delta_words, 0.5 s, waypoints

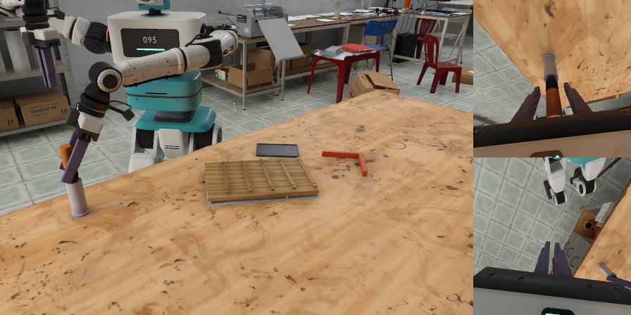R -591 323 1159, -1 100 0, 82 1 -58, 12. L -427 454 814, -45 87 -22, 44 -1 -90, 62. Base. Camera 580, 0 45 89, 100 0 0

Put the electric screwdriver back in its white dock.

R right 0 L right 23 up 50 away 10 B500500500
